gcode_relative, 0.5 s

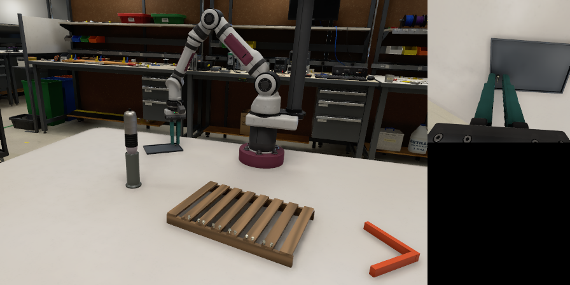R -27 -368 23, 0 0 -100, 60 -80 0, 12. Camera 1126 136 428, -91 -27 -31, -29 96 3

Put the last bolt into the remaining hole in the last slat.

G91 G1 X4.3 Y-2.7 Z-2.8
